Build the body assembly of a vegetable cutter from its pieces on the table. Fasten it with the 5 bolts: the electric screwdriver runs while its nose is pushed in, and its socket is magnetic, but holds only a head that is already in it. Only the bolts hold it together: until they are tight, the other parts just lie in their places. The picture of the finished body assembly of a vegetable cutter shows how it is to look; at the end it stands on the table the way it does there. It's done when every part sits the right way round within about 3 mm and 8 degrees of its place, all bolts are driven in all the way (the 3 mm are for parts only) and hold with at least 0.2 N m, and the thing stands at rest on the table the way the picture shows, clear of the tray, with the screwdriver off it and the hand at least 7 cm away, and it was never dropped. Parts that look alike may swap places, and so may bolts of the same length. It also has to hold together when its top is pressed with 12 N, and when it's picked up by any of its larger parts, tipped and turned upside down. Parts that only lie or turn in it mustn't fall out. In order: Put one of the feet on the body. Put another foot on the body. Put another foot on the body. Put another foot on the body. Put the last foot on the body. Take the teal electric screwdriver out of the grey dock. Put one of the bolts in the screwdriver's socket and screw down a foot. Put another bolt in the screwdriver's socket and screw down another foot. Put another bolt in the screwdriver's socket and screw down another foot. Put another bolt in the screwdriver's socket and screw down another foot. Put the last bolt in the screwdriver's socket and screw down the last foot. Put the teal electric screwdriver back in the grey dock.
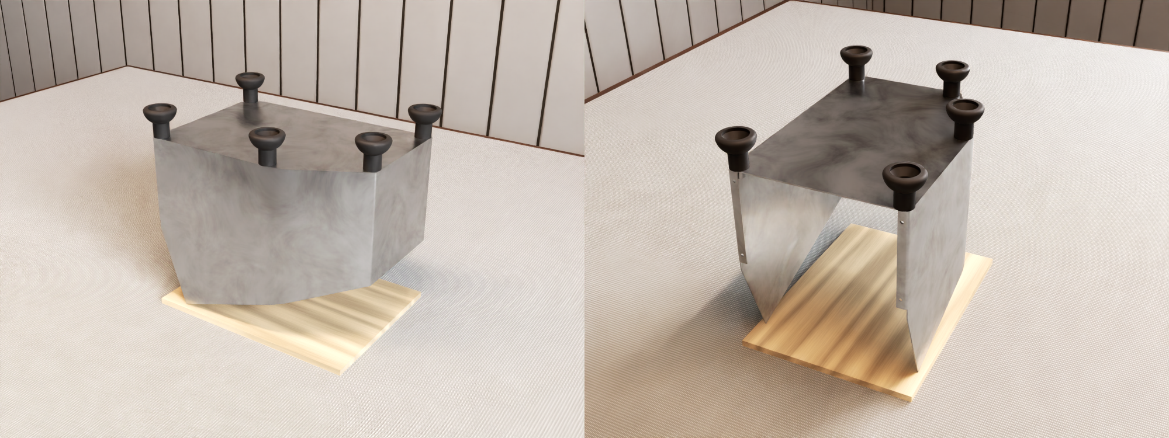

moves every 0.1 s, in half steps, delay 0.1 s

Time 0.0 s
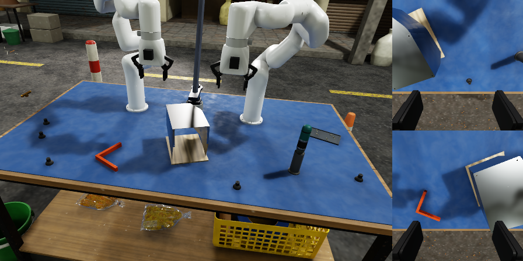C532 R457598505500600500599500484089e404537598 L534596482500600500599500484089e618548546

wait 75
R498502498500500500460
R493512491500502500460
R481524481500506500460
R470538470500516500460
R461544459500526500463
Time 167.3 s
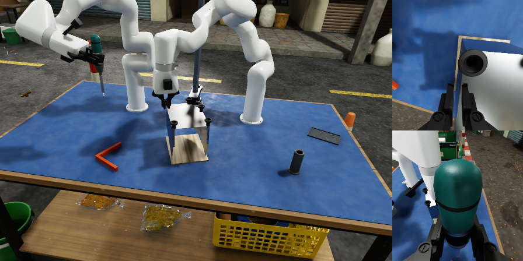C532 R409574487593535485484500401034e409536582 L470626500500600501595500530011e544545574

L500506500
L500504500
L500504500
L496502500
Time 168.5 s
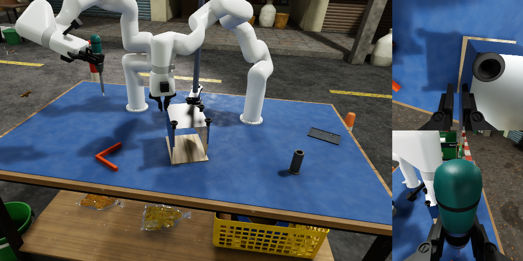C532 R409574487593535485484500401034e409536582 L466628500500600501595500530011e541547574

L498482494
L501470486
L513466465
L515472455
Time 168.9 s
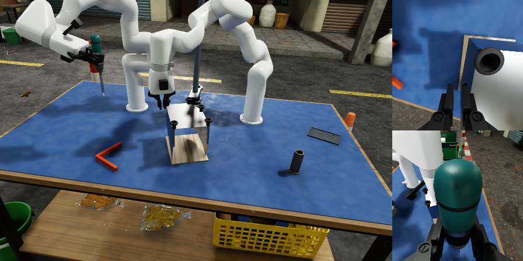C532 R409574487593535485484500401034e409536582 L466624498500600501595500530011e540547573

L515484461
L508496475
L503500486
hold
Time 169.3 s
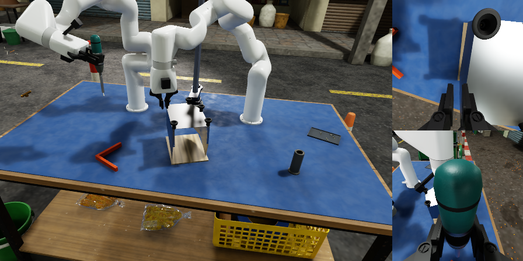C532 R409574487593535485484500401034e409536582 L469620490500600501596500530011e539548569

hold
hold
hold
hold
hold
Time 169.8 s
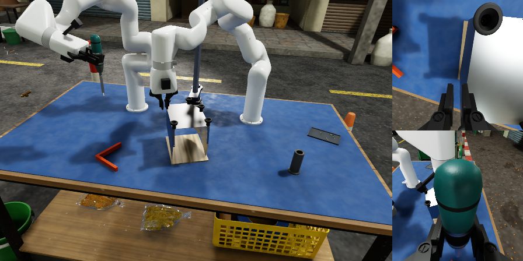C532 R409574487593535485484500401034e409536582 L469620489500600501595500530011e539548569

hold
hold
hold
hold
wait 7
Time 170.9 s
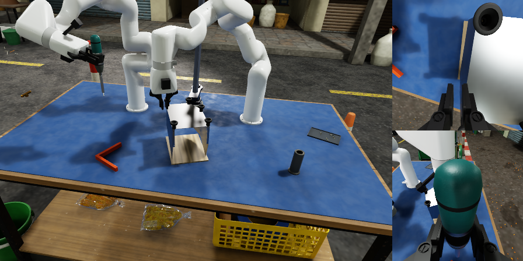C532 R409574487593535485484500401034e409536582 L469620489500600501595500530011e539548569

hold
hold
hold
hold
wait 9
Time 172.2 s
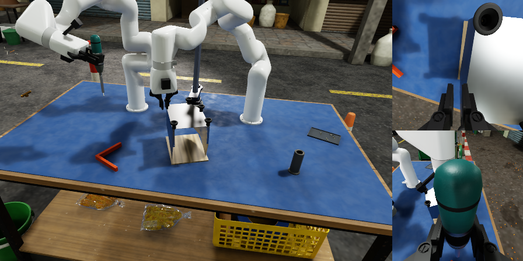C532 R409574487593535485484500401034e409536582 L469620489500600501595500530011e539548569

hold
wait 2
L504498500500496500500
L508498503500488500500e501500510
L512498505500480500500
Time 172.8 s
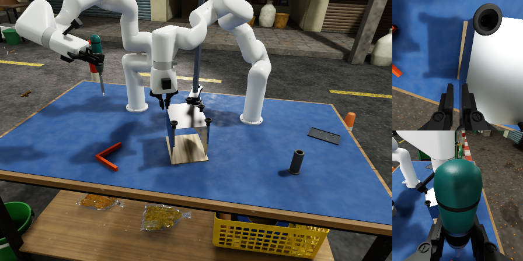C532 R409574487593534485484500401034e409536582 L469620490500600501595500532011e539548569

L513498509500474500500
L516496507500474500500
L512498505500480500500
L508500505500488498500
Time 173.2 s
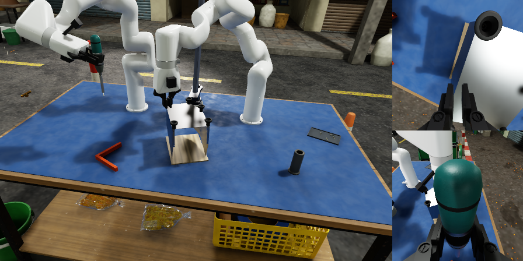C532 R409574487593534485484500401034e409536582 L472620491499600501587500549011e541547571

hold
L500500500500500500500
hold
hold
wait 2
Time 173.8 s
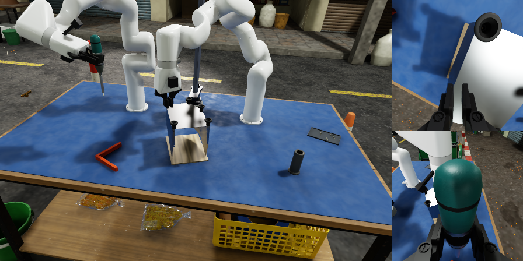C532 R409574487593535485484500401034e409536582 L473620491500600501586500551011e542546572

hold
hold
hold
hold
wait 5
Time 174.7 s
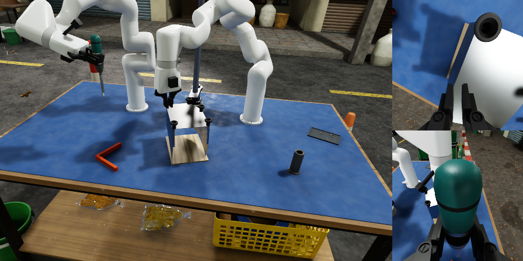C532 R409574487593535485484500401034e409536582 L473620491500600501586500551011e542546572

hold
hold
hold
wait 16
L504498502
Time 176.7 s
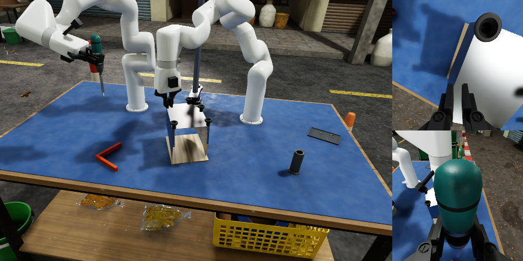C532 R409574487593535485484500401034e409536582 L473620491500600501586500551011e542546572

L515494511
L533488520e537482519
L556482530
L571480539e567476541
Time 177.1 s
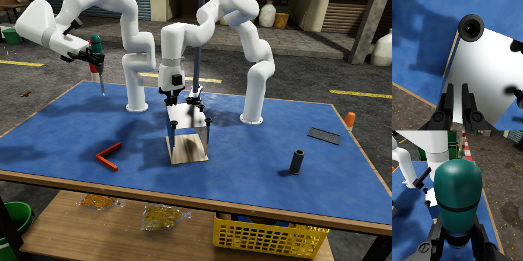C532 R409574487593534485484500401034e409536582 L478618494500600500586500551011e546544574

L587482547
L584480552
L579476546
L563476539
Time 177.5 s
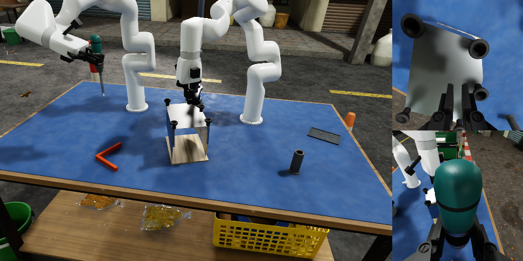C532 R409574487593534485484500401034e409536582 L495613504499600500586501551011e558542588

L548484530
L529490518e498518532
L513494509
hold
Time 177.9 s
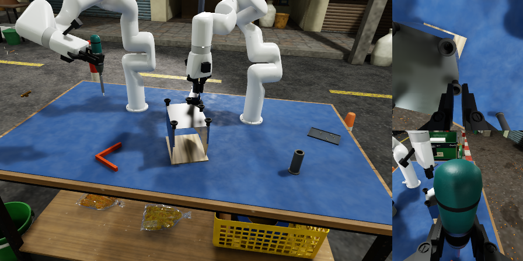C532 R409574487593534485484500401034e409536582 L504610510499600500586501551011e561547600

hold
L500500500
hold
hold
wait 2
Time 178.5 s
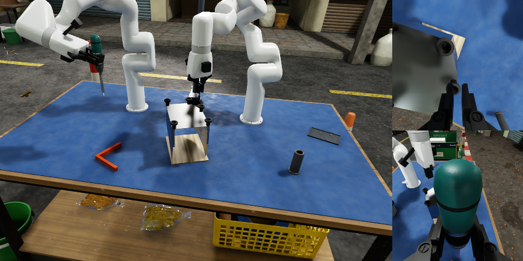C532 R409574487593535485484500401034e409536582 L504610510500600501586500551011e561547600

hold
hold
hold
hold
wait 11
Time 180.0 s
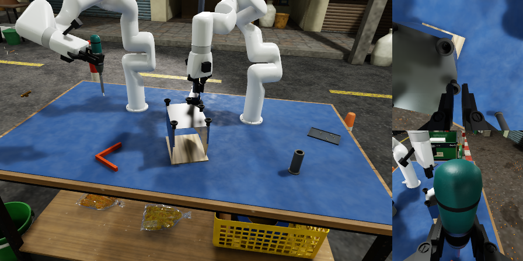C532 R409574487593535485484500401034e409536582 L504610510500600501586500551011e561547600

hold
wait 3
L512500495
L531498488
L556496478500496500500
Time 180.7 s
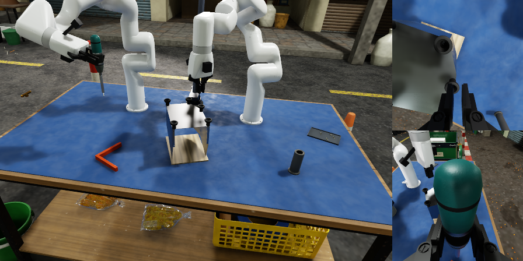C532 R409574487593534485484500401034e409536582 L506610509500600501586500551011e561547600

L574492471500494500500e485516517
L591492465500494500500
L597490461500494500500
L605490460500494500500
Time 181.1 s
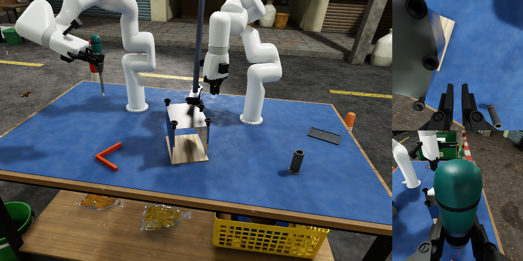C532 R409574487593534485484500401034e409536582 L524608502500600500584500555011e559549603

L603490462500494498500
L605490460500492498500
L601494461500492500500
L603494460500492500500e502482468
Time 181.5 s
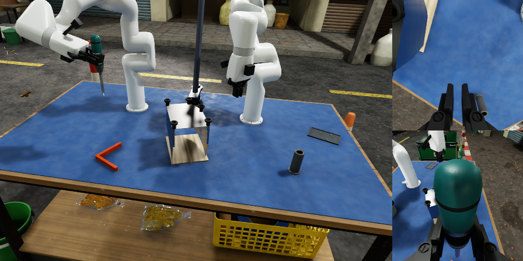C532 R409574487593535485484500401034e409536582 L546606494499600501581500559011e557548600

L599494461500494498500
L599492459500494498500
L595492459500494498500e513478455
L591496463500494500500
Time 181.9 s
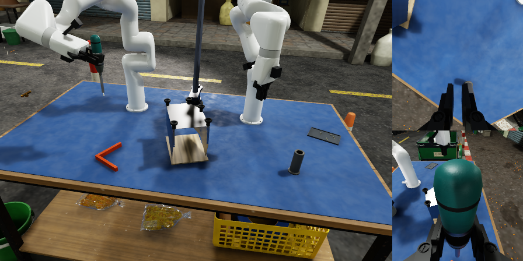C532 R409574487593535485484500401034e409536582 L568605485499600501578500563011e558544592

L577496468498496500500
L558498476498496498500
L541498485
L521500492
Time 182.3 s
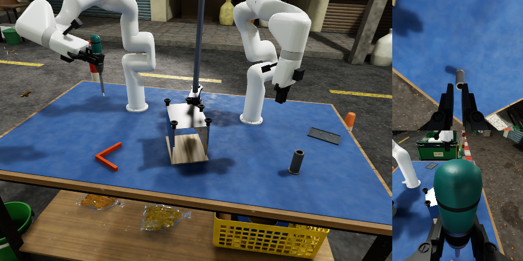C532 R409574487593535485484500401034e409536582 L584604479499600501576500565011e561540583

L506500496
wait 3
L500500500
hold
hold
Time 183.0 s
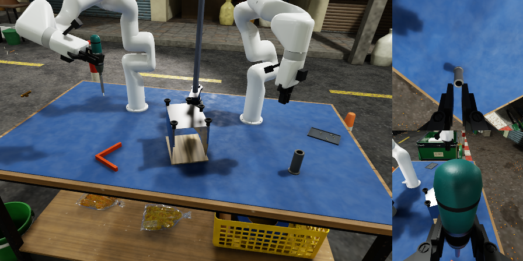C532 R409574487593535485484500401034e409536582 L586604478500600500576500565011e561540582

hold
hold
hold
hold
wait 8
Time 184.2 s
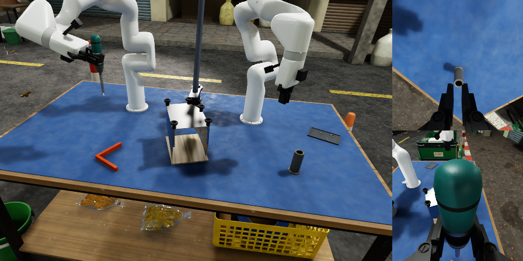C532 R409574487593535485484500401034e409536582 L586604478500600500576500565011e561540582

hold
hold
hold
hold
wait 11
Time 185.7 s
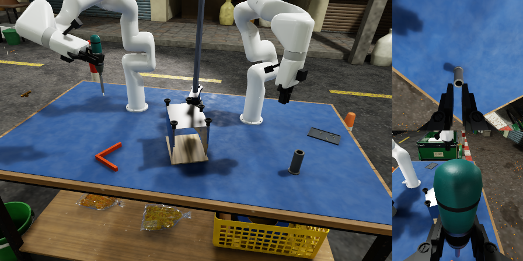C532 R409574487593535485484500401034e409536582 L586604478500600500576500565011e561540582

hold
hold
hold
hold
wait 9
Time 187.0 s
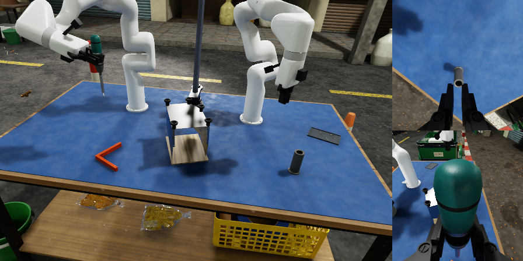C532 R409574487593535485484500401034e409536582 L586604478500600500576500565011e561540582

hold
hold
hold
hold
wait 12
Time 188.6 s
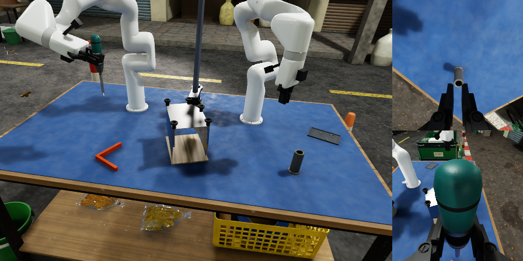C532 R409574487593535485484500401034e409536582 L586604478500600500576500565011e561540582

hold
hold
hold
hold
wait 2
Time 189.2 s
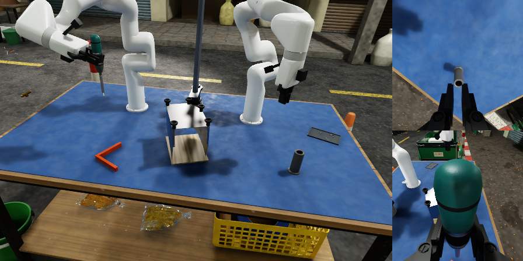C532 R409574487593535485484500401034e409536582 L586604478500600500576500565011e561540582

hold
hold
hold
hold
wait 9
